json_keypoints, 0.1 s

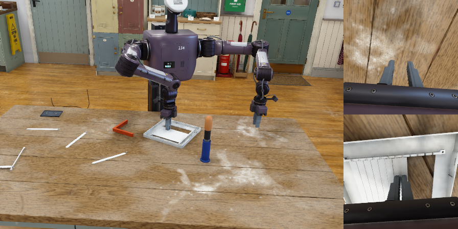R 272 -71 21, 0 -1 -100, -70 72 -1, 4. L 464 371 87, 0 -1 -100, 99 -16 0, 26. Base. Camera 1823 -579 862, -86 29 -42, 31 95 4
{"right": {"points": [271.4, -69.5, 141.4, 280.0, -79.0, 21.5, 263.6, -62.1, 21.4]}, "left": {"points": [464.8, 372.2, 207.3, 486.9, 367.7, 87.2, 441.8, 375.2, 87.3]}, "base": [0.0, 0.0, 0.000]}

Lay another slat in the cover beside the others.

{"right": {"points": [272.5, -69.0, 144.0, 282.4, -79.3, 24.1, 263.8, -60.1, 23.9]}, "left": {"points": [465.3, 372.5, 207.0, 487.4, 368.0, 87.0, 442.3, 375.5, 87.1]}}
